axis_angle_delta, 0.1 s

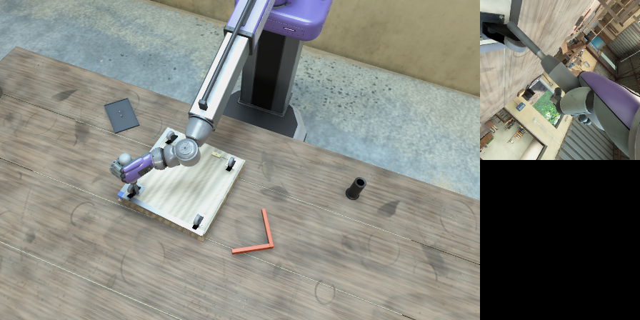R 874 -215 203, -9 -99 -4, 98 -8 -18, 0, tips 34 65 102, 18 32 74, 6 29 74, -8 26 69, -20 27 70. Base. Camera 1275 283 1107, -51 -14 -85, -35 94 5

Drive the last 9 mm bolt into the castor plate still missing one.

position: 0.0 0.0 0.0; rotation: 0.98 -0.20 -0.03 0.3; gripper: 0.0; thumb: 0.0 0.2 -0.2; index: 0.1 0.0 -0.2; middle: 0.0 0.0 0.1; ring: -0.1 0.3 -1.6; little: 0.2 -0.1 -1.9
